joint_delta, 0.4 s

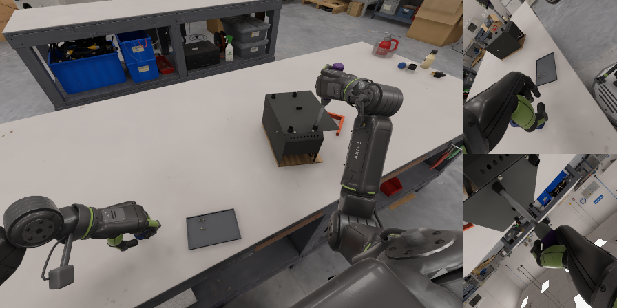R joints 22 26 38 110 -149 69 66, 504 -580 297, 60 -79 -9, 75 60 -27, 0, tips 35 64 103, 20 39 66, 5 37 67, -9 32 64, -23 34 64. L joints 46 42 -58 116 77 -66 -25, 376 62 92, 0 -4 -100, -10 99 -4, 5, tips 18 -33 106, 18 -62 108, 7 -43 74, -10 -41 66, -21 -39 59. Torso joints 396. Base. Head -26 46. Camera 94 -36 606, 62 -31 -72, -44 -90 0

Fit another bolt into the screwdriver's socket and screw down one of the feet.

R496501504501503501498500t499501500i501508491m499509491r498510488l500506481 L500500500499500500500501t500500500i500500500m500500501l500500500 B500500500 E501500
